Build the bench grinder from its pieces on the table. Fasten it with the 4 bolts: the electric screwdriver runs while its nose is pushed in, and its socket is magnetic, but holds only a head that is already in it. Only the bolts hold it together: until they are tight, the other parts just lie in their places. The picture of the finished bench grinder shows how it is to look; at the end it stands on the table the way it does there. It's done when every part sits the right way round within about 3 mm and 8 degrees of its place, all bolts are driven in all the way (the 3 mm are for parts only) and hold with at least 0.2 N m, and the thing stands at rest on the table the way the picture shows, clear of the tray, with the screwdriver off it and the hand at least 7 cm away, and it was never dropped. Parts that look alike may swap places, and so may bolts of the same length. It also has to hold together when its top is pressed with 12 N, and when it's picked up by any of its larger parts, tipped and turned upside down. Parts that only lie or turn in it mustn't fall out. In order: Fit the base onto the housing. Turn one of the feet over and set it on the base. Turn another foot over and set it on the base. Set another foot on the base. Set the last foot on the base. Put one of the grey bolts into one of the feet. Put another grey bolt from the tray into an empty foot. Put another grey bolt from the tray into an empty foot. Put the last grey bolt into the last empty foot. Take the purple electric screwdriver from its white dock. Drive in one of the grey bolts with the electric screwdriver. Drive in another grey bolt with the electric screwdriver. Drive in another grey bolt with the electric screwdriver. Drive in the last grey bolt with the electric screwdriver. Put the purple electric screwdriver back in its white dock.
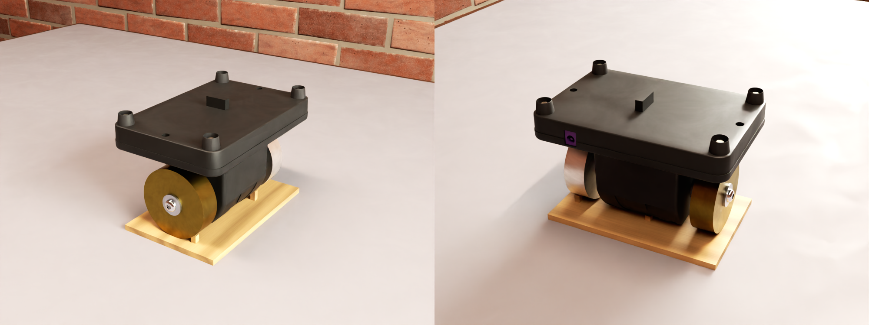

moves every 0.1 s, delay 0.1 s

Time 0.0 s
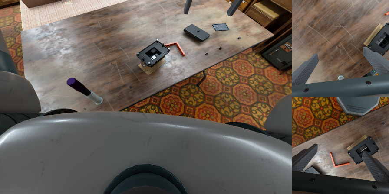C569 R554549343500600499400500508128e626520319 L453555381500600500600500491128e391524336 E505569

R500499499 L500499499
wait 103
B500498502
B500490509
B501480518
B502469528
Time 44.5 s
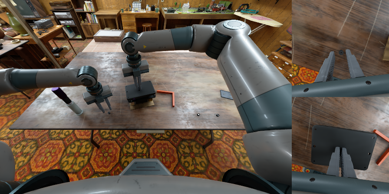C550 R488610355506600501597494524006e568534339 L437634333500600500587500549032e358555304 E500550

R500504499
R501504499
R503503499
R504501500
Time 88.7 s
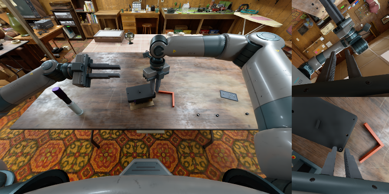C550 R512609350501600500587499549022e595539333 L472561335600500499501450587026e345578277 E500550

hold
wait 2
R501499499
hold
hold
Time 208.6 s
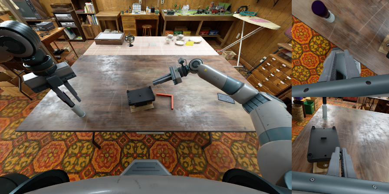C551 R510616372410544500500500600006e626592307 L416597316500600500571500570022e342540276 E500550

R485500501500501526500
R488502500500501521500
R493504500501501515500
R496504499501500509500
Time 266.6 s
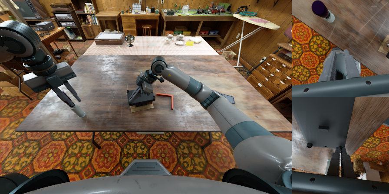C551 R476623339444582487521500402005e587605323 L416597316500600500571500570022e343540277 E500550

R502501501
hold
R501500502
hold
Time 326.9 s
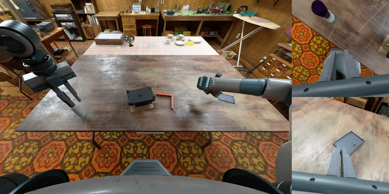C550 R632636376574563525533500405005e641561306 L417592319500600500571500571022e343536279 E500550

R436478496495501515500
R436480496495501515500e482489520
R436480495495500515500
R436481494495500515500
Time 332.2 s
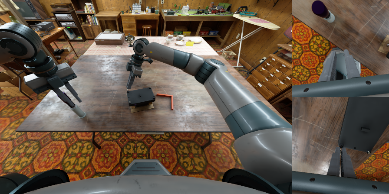C551 R470619363465593488532500405005e571571338 L416598316500600500571500570022e343540276 E500550

R502509498
R502507498
R501504498
R501502498
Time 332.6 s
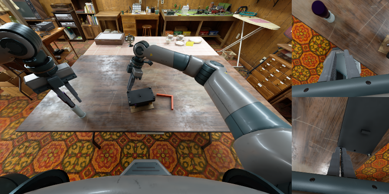C551 R470622362465593488532500405005e572573337 L416598316500600500571500570022e343540276 E500550

R501501499
R501501499
R501501499
hold
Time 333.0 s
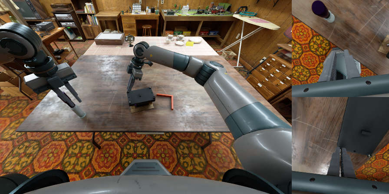C551 R470623362465593488532500405005e572573337 L416598316500600500571500570022e343540276 E500550

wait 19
R501500499
hold
R500501498
hold
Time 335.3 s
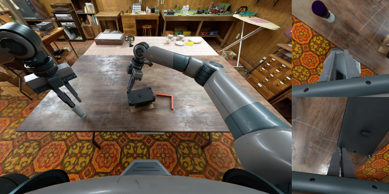C551 R470623362465593488532500405005e572573337 L416598316500600500571500570022e343540276 E500550

hold
R501500499
hold
R501501499
hold
R501502499
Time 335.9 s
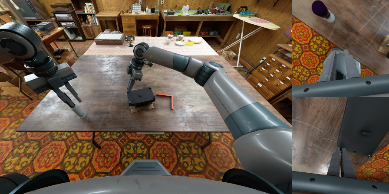C551 R470624362465593488532500405005e572574337 L416598316500600500571500570022e343540277 E500550

R501503499
R501499499
hold
hold
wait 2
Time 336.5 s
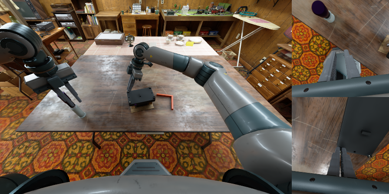C551 R470624362465593488532500405005e572573337 L416598316500600500571500570022e343540276 E500550

hold
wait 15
R502500499
R502500500
hold
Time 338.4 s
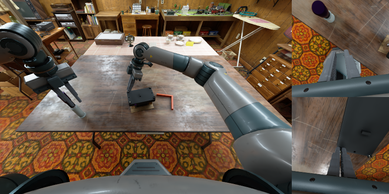C551 R470624362465593488532500405005e572574337 L416598316500600500571500570022e343540276 E500550

hold
R501500500
R500500500
hold
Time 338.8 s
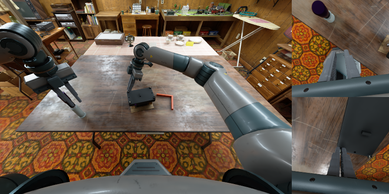C551 R470624362465593488532500405005e572574337 L416598316500600500571500570022e343540276 E500550

R500499498
R500499498
R500500497
R501500497
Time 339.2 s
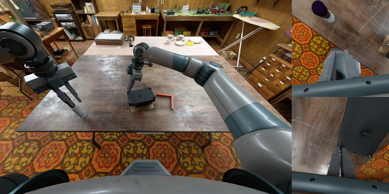C551 R470624362465593488532500405005e571574337 L416598316500600500571500570022e343540276 E500550

R502501497
hold
R503501499
hold
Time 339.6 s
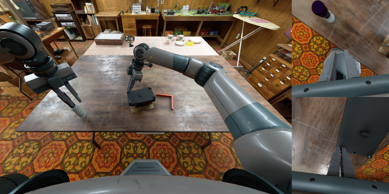C551 R470625362465593488532500405005e572574337 L416598316500600500571500570022e343540276 E500550

R503500500
R502501500
R502501501
hold
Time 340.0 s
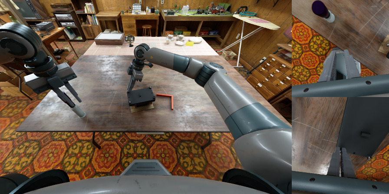C551 R471625362465593488532500405005e572574337 L416598316500600500571500570022e343540277 E500550

R501501501
R500501501
hold
R499500500
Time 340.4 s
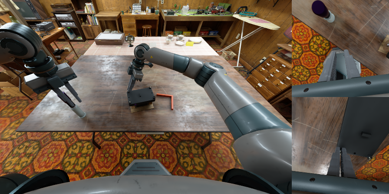C551 R470625362465593487532499405005e572574337 L416598316500600500571500570022e343541277 E500550

R499500499
hold
R500500498
hold
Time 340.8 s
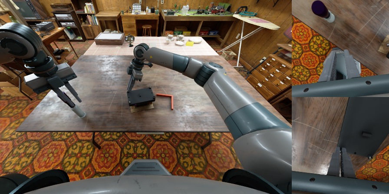C551 R470625362465593488532500405005e572574337 L416598316500600500571500570022e343540277 E500550

hold
R501500498
hold
hold
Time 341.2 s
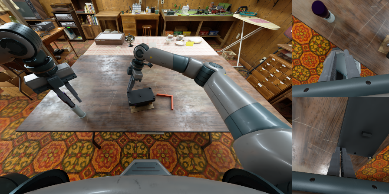C551 R470625362465593488532500405005e572574337 L416598316500600500571500570022e343540276 E500550

hold
hold
hold
hold
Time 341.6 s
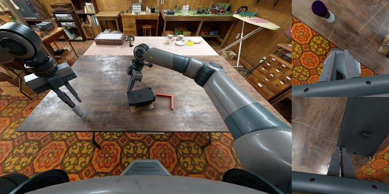C551 R470625362465593488532500405005e572574337 L416598316500600500571500570022e343540276 E500550

hold
hold
hold
hold
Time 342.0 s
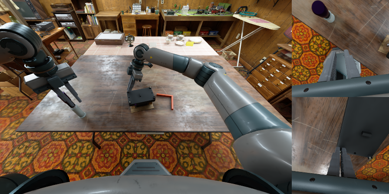C551 R470625362465593488532500405005e572574337 L416598316500600500571500570022e343540276 E500550

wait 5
R500498499
hold
R500497499
R501497499
hold
hold
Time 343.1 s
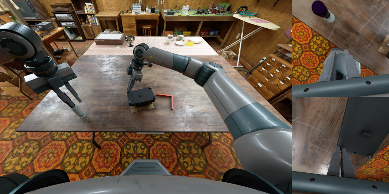C551 R470625362465593488532500405005e572574337 L416598316500600500571500570022e343540276 E500550

hold
R501500498
hold
R501501499
R501501499
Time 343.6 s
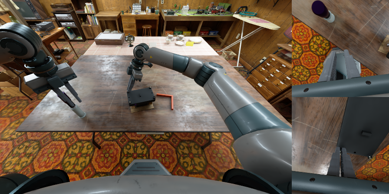C551 R470625362465593488532500405005e572574337 L416598316500600500571500570022e343540276 E500550

R501501499
R500501499
R501501500
R501501500
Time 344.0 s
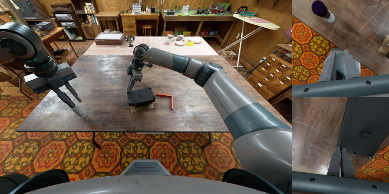C551 R470625362465593488532500405005e572574337 L416598316500600500571500570022e343540276 E500550

R501501499
R501501499
R501502499
hold
R501499499
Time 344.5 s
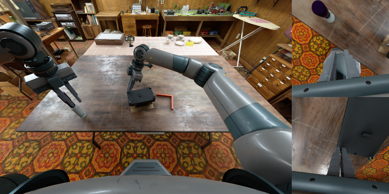C551 R470626362464593488532500405005e572575337 L416598316500600500571500570022e343540277 E500550

hold
hold
hold
hold
hold
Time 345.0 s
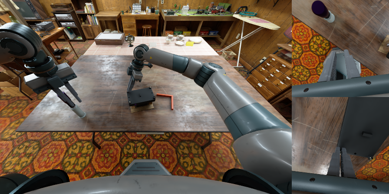C551 R470626362465593488532500405005e572575337 L416598316500600500571500570022e343540276 E500550

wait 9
R501499499500500500514
hold
hold
hold
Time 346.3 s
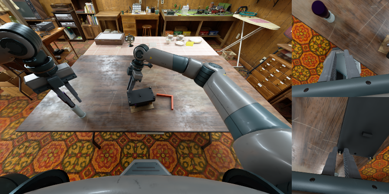C551 R470626362465593488532499405019e572575337 L416598316500600500571500570022e343540276 E500550

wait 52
R501498499
R501495499
R503491499
R507488499500501500500
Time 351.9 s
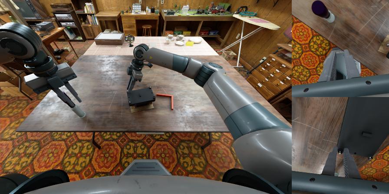C551 R470625362465593488532499405019e572574337 L416598316500600500571500570022e343540276 E500550

R515487499500501499500
R524486499499502498504
R536488498499503497500
R546491498499505496500
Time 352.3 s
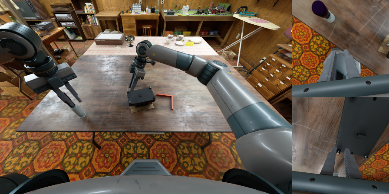C551 R477620362466593488530498405023e577571337 L416598316500600500571500570022e343540276 E500550

R555494498499505495500
R560496498498506494500
R563497499498506494500
R565498500498506494500
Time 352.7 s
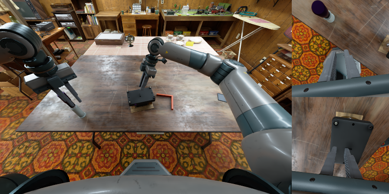C551 R496619362471595489523495403023e592569333 L416598316500600500571500570022e343540276 E500550

R566498500498506494500
R566498499498506494500
R566499499498506494500
R565502499499506494500
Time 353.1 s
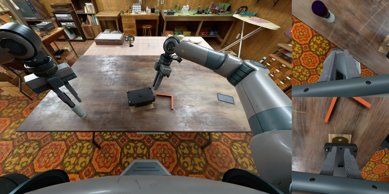C551 R516619362476597489516493402023e604567329 L416598316500600500571500570022e342541276 E500550

R565505499499507494500
R565507498499507494504
R566507497499507494500
R565507498499506494500
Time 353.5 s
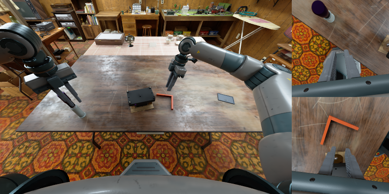C551 R541621362483598490506491401027e621566319 L416598316500600500571500570022e342541276 E500550

R565507499499506494500
R564508499499506494500
R565508500500507494500
R566508500500507493500
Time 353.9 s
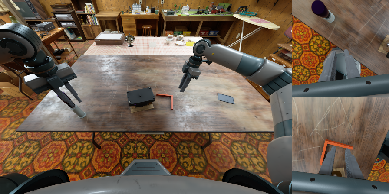C551 R563624362488599490498490401027e632566310 L416598316500600500571500570022e342541276 E500550

R566507500500507493500
R565507500500506494500
R565506500500506494500
R565506499500506494500e519495478
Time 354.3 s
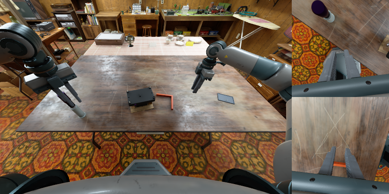C551 R586626362495599490489490401027e641565300 L416598316500600500571500570022e342541276 E500550

R564508500500507494500
R564510500501507494504
R563511500501507494500
R563511500501507494497
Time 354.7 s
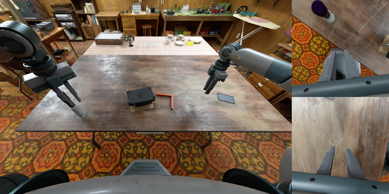C551 R608629363500600491481491402031e647564293 L416597317500600500571500570022e342540277 E500550

R563511499501507494500
R564511498501506493500
R563512498501506493500
R562512499502506493500e506499489
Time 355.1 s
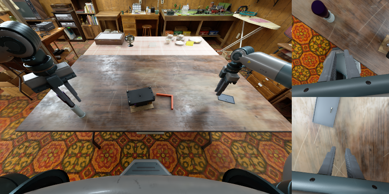C551 R630633363507599491472493404028e651564287 L416597317500600500571500570022e342540277 E500550

R561513500502507494500
R560514500502507494505
R556516500502506495500
R548518500501505495500
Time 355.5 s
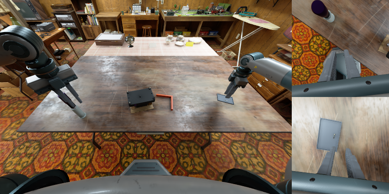C551 R651641363512599492464497407033e652567283 L416599317500600500571500570022e342541277 E500550

R537519500501504496497
R526518499
R515514499501501498500
R507510499
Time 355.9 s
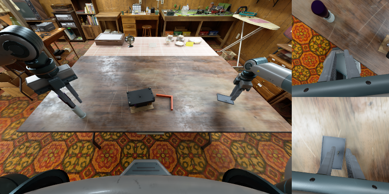C551 R661647363515599492461498408030e652568283 L416599317500600500571500570022e342541277 E500550

R502506500
hold
R499500500
hold
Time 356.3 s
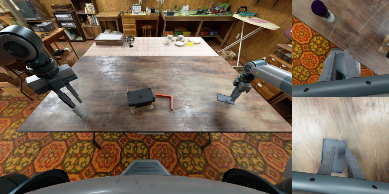C551 R663649363516598492461499408030e652570284 L416599317500600500571500570022e342541277 E500550

hold
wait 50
R499499499500500499496
R499501499
R498504499500500500489
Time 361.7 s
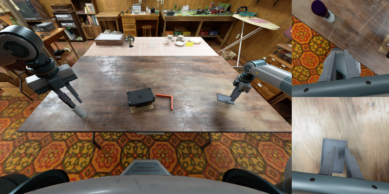C551 R662649363516598492461499408026e652570284 L416599317499600500571500570022e342541277 E500550

R497509500
R496513501500500500495
R496513501
R497511501
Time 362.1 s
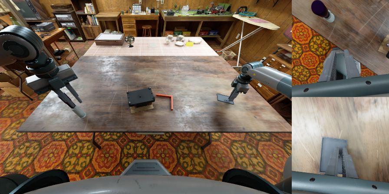C551 R661654364516598492461499408010e651571285 L416599317499600500571500570022e342541277 E500550

R499506500
R499502499501499500500
hold
hold
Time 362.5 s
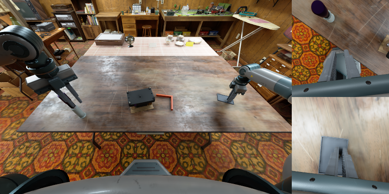C551 R661655364516598493462499408010e650572285 L416599317499600500571500570022e342541276 E500550

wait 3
R500500500
R499501500
hold
R499501499
